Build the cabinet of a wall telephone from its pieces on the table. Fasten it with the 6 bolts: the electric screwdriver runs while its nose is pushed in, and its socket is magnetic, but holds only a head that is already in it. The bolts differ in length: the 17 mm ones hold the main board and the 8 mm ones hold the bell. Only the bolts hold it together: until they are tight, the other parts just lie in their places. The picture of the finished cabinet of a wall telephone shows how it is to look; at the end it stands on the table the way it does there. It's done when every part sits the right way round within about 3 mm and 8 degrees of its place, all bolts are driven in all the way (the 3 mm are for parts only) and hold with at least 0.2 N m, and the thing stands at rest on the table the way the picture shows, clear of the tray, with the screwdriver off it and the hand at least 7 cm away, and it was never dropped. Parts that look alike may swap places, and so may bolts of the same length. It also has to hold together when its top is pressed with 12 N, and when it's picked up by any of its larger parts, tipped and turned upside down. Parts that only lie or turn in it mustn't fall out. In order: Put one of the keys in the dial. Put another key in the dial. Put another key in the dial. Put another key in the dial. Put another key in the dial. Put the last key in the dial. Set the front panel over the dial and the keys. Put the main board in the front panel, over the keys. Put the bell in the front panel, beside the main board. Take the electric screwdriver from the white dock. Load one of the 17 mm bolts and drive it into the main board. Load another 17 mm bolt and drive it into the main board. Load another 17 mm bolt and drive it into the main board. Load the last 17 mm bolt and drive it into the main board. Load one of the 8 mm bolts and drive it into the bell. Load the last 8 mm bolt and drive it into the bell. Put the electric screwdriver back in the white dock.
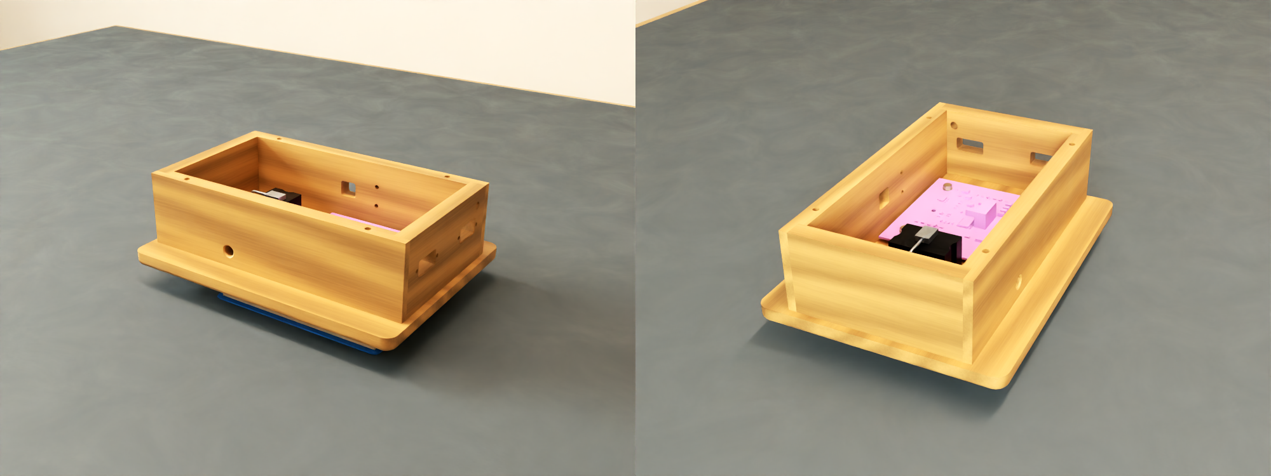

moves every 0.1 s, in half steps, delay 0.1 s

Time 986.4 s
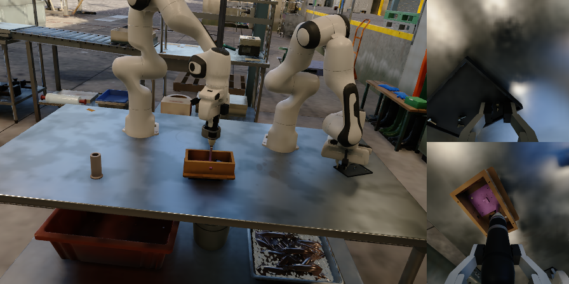C524 R511621573500600499546500589034e436511644 L662672599502600503406501533014e610525599

R499510502
hold
hold
L500500500500500500486
R498510499
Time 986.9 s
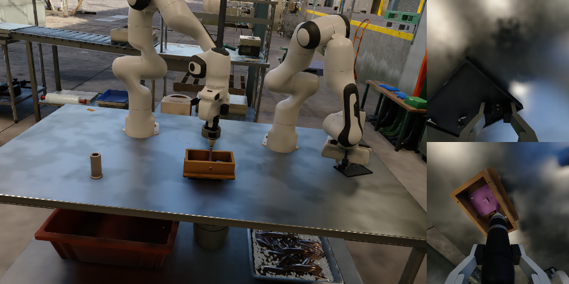C524 R511622573500600499546501589034e436511644 L662672599502600503406501533014e610525599

hold
hold
R499510502
hold
R499510502
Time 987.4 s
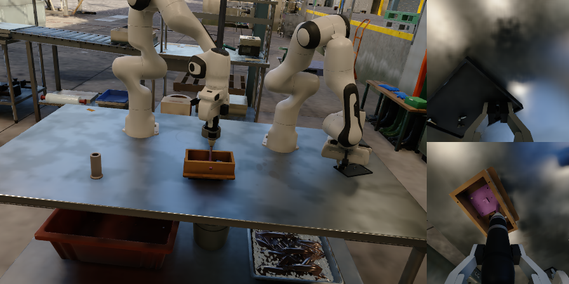C524 R511622573500600500546500589034e436511643 L662672599502600503406501533006e610525599

hold
R499512502
hold
hold
hold
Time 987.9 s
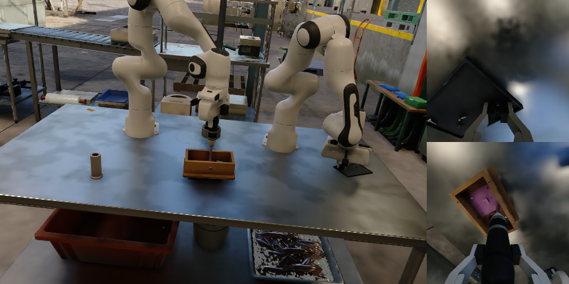C524 R511622573500600499546500589034e436511643 L662672599502600503406501533006e610525599

hold
hold
hold
L501498498
L502496497
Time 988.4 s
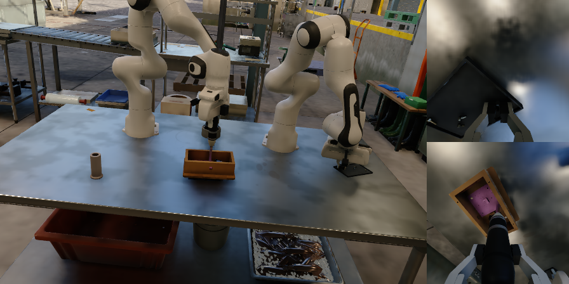C524 R511622573500600499546500589034e436511643 L662672599502600503406501533006e610525599

L503498495
L505502496500500500514
R500510500 L504502498500500500510
hold
hold
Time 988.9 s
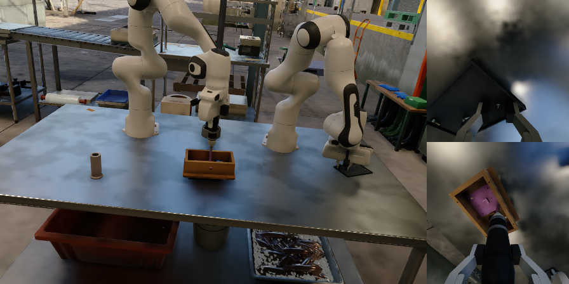C524 R511622573500600500546500589034e436511643 L663672598502600503406501533017e610526599

R499510502
hold
hold
hold
hold
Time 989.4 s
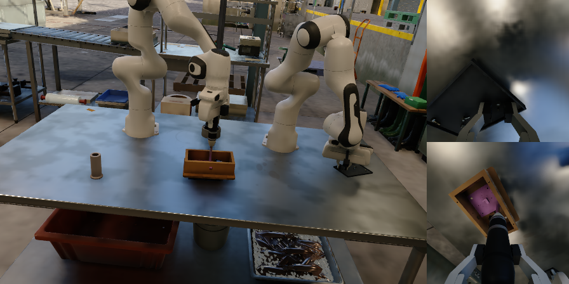C524 R511622573500600499546500589034e436511643 L663672598502600503406501533016e610526599

R499512502
hold
hold
hold
hold
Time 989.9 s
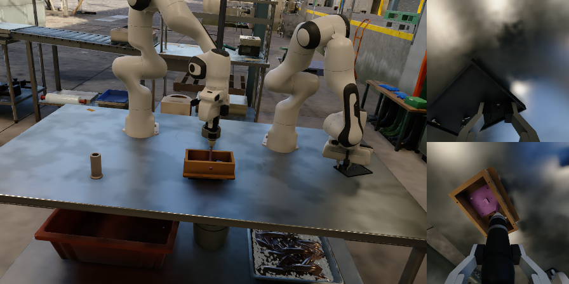C524 R511622573500600499546501589034e436511643 L663672598502600503406501533016e610526599

hold
hold
hold
hold
hold
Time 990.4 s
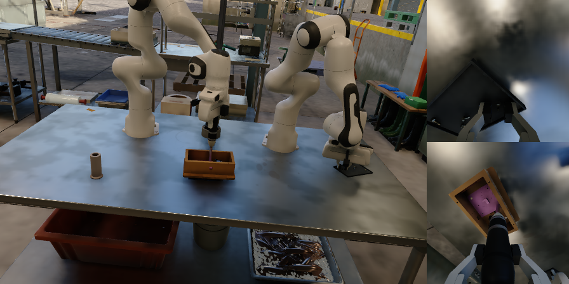C524 R511623573500600499546501589034e436511643 L663672598502600503406501533016e610526599

hold
hold
hold
hold
R500510500
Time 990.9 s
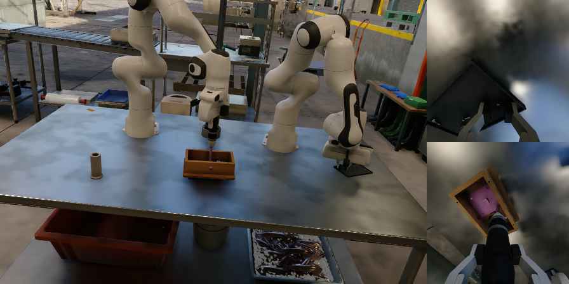C524 R511623573500600499546501589034e436511643 L663672598502600503406501533016e610526599

hold
hold
R499510502
hold
hold
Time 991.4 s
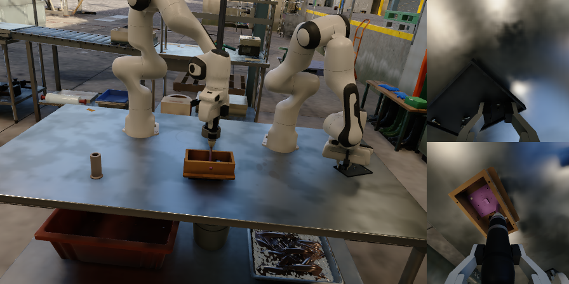C524 R511623573500600499546500589034e436511643 L663672598502600503406501533016e610526599

hold
hold
hold
R499510502
hold
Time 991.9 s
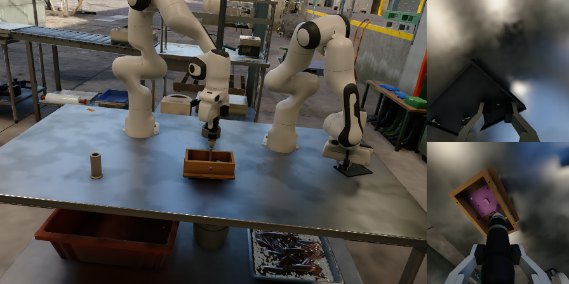C524 R511623573500600500546500589034e436511643 L663672598502600503406501533016e610526599

R499510502
hold
hold
hold
R499512502
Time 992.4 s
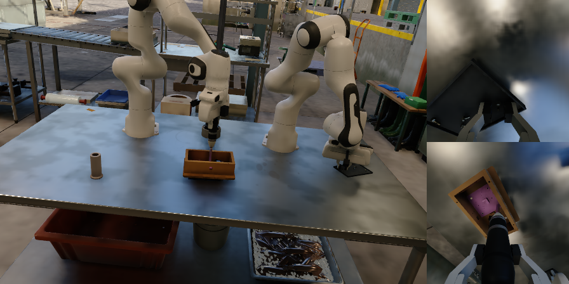C524 R511623573500600499545500589034e436511642 L663672598502600503406501533016e610526599

hold
hold
R497510501
hold
hold
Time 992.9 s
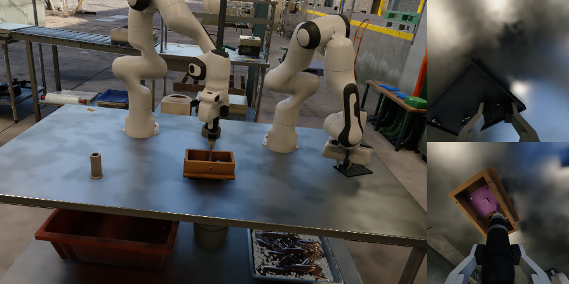C524 R511623573500600500546500589034e436511642 L663672598502600503406501533016e610526599

R499512502
hold
hold
hold
hold
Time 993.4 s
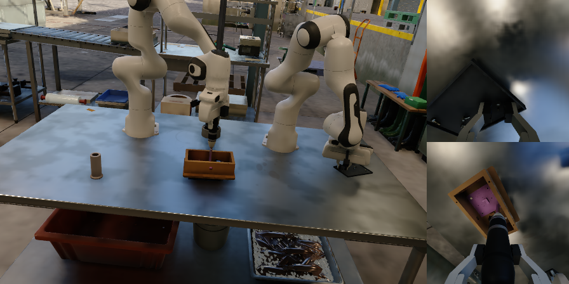C524 R511623573500600499545500589034e437511642 L663672598502600503406501533016e610526599

hold
hold
hold
hold
hold
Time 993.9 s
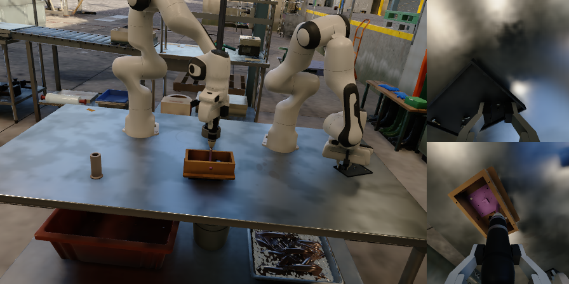C524 R511623573500600500546500589034e436511642 L663672598502600503406501533016e610526599

hold
hold
hold
hold
hold
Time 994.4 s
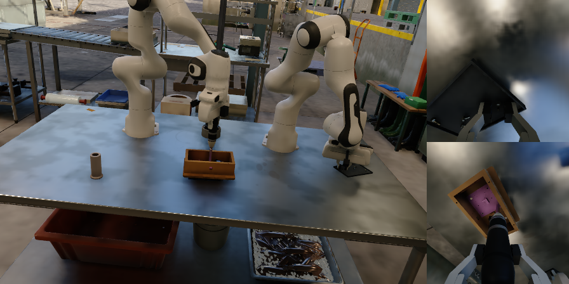C524 R511623573500600500546500589034e436511642 L663672598502600503406501533016e610526599

hold
hold
hold
hold
hold
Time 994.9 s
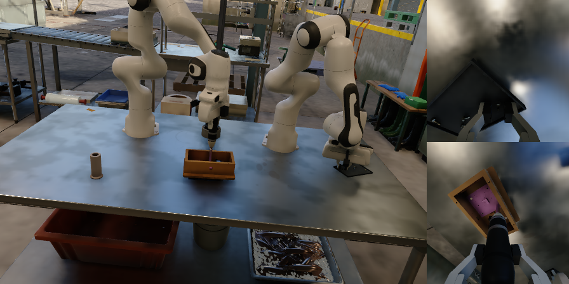C524 R511623573500600500546500589034e436511642 L663672598502600503406501533016e610526599

hold
hold
hold
hold
hold
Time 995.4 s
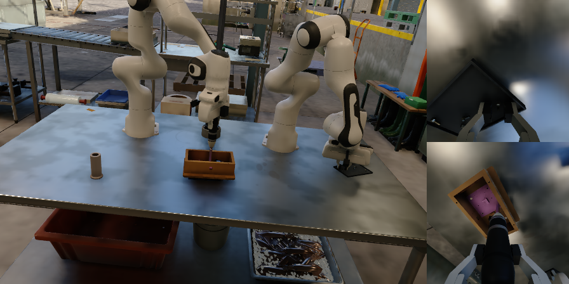C524 R511623573500600500546500589034e436511642 L663672598502600503406501533016e610526599

hold
hold
R499508502
R499506502
R497500501
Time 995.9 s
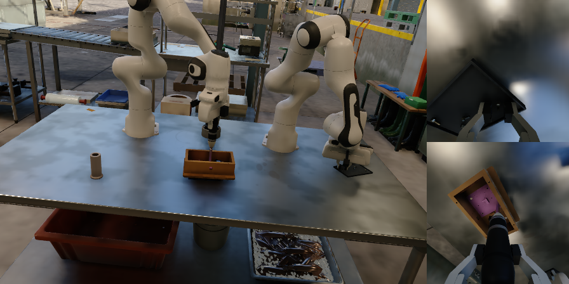C524 R511623573500600499546500589034e436511642 L663672598502600503406501533016e610526599

R497496501
R499496502
R500496500
R500492500
R500488500
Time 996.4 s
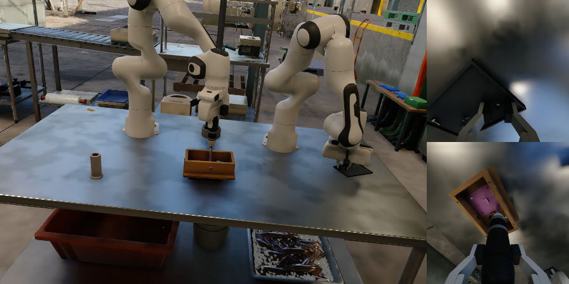C524 R511622573501600499546500589034e436511643 L663672598502600503406501533016e610526599

R500488500
hold
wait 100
L500500500500500500497
R500496500 L501498503
L499494509500500500507
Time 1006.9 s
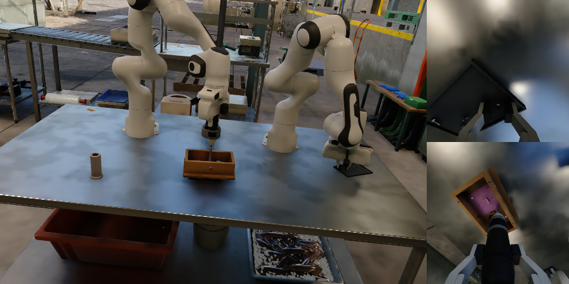C524 R511621573501600499546500589034e436511644 L663672598502600503406501533016e610526599

R500494500 L499492509
L500496504
hold
R502496501
L500500500
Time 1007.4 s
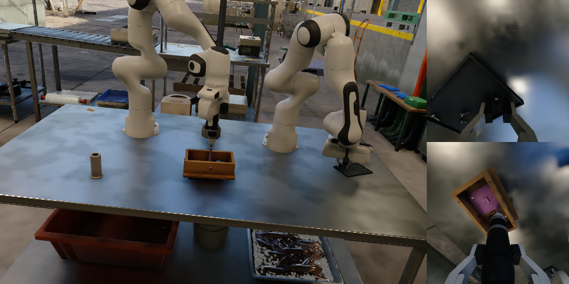C524 R511620573501600499546500589034e436511644 L663671599502600503406501533013e610524601

R500496500
R500496500
R500494500
hold
hold
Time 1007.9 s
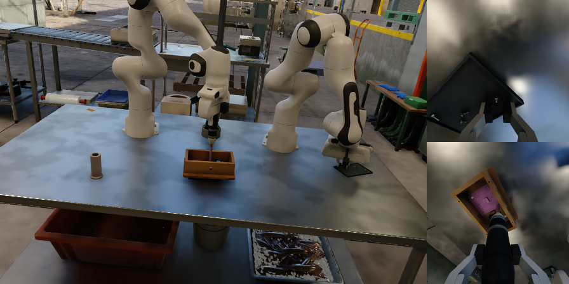C524 R511620573500600499546500589034e435511645 L663671599502600503406501533013e610524601

hold
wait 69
L503506499
L504508500
L504508500
hold
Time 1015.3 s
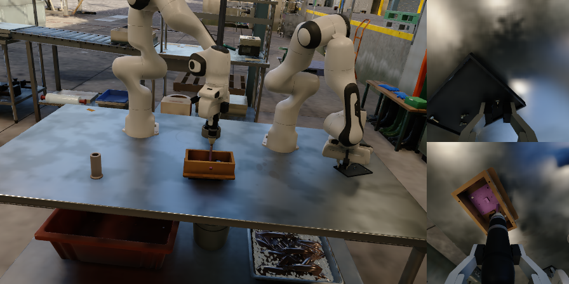C524 R511620573501600499546500589034e435511645 L663672600502600503406501533013e610525599

hold
L499500502
hold
L500500500
hold
hold
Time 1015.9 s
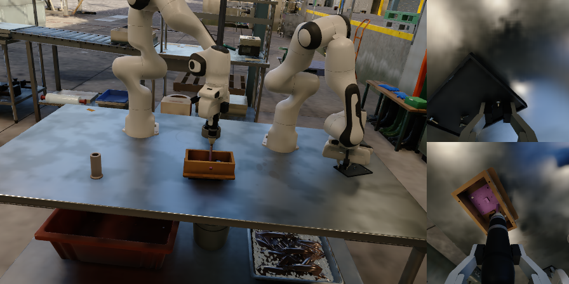C524 R511620573500600499546500589034e435511645 L664672600502600503406501533013e611526599

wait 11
L500500500500500500495
hold
hold
hold
hold
hold
L500500500500500500494
hold
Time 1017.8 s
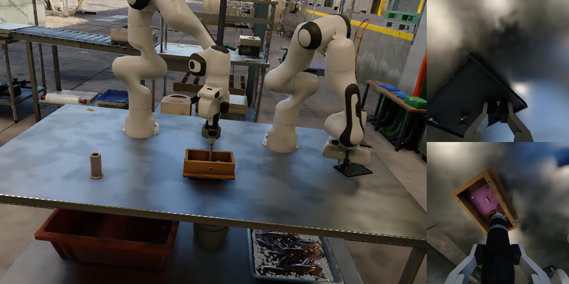C524 R511620573500600499546500589034e435511645 L664672600502600503406501533006e611526599

hold
hold
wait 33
R500490500 L500492500
R500476500 L500482500
R503462499 L496472495501506503500
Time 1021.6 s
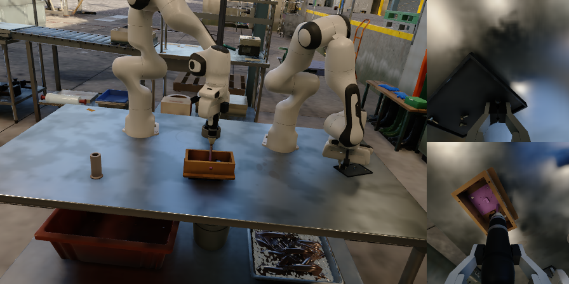C524 R511619573500600500546500589034e435510645 L664672600502600503406501533002e610525600

R507454500498502499500 L489468491501512506500
R518454502499508494500 L480466483500520512500
R532458506501514491500 L468466476498530518500
R551466508499522486500 L454468467497540524500
R569476510501528479500 L445472464497548528500
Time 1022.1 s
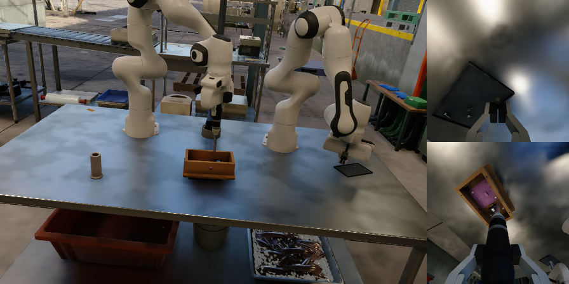C524 R515608573504600499551499586034e434510650 L659663596493600503412493547002e607517613

R584488512501532475500 L438472459493552534500
R594496511503538472500 L434472459490556536500
R599500514506540468500 L428474460484556537500
R602502514507540466500 L420476462482554541500
R603502516508540468500 L418476466478552540500
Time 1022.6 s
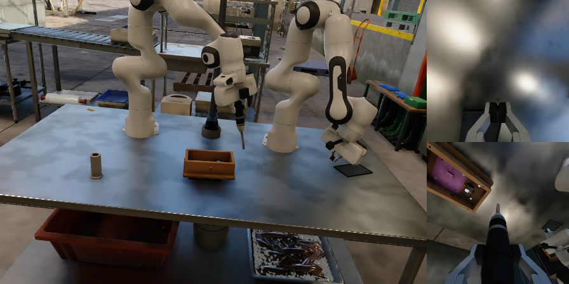C524 R538605577526596497574482564034e438511645 L642656586466594506451477584002e611512627

R604502517511540467500 L417476470476552539500
R603502516514538466500 L423476476474546538500
R600502513515536467500 L432478481476540535500
R591504512514532469500 L444480489477532530500
R580506512512526472500 L454484491480526525500
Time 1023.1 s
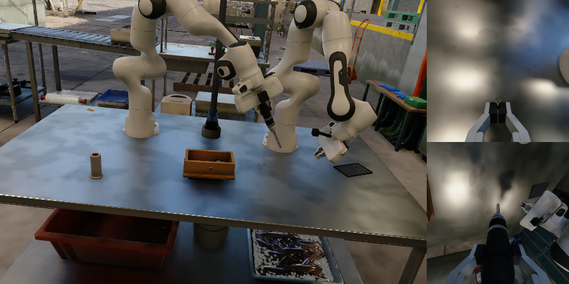C524 R566606581551586493583453530034e448517634 L621650579440579510501489599002e610511628

R566508508510520480500 L469490493487516518500
R553510505507514485500
R538512503505508489500 L498500499
R523512500501504494500
R511508497
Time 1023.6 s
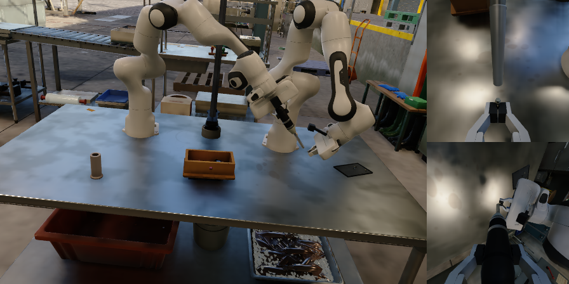C524 R582609582563577490578438511034e458524628 L614648578431572510515500599002e609512626

R504502498
R499500497
L500498500
L500500500
L500500500
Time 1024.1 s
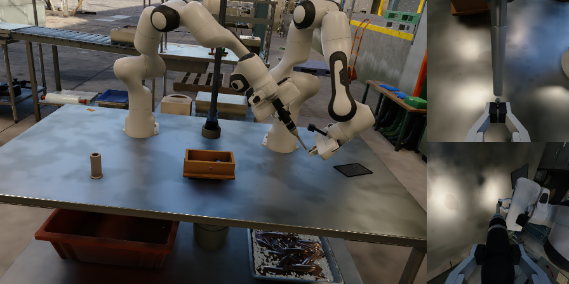C524 R584611582564576490577437510034e460525627 L614648578431572510515500599002e609512627

R500498500
hold
hold
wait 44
R506500499
R509502496
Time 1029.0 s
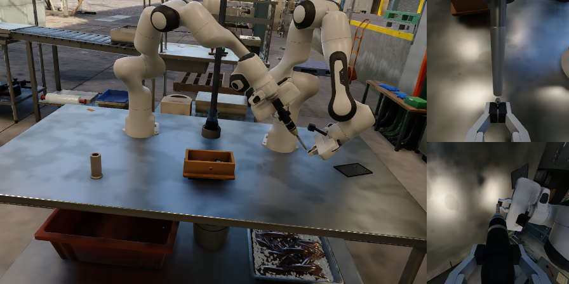C524 R584611582564576490577437511034e460525627 L614648578431572510515500599002e609512627

R508504498
R504504500
R503504502
R503502499
R503500499
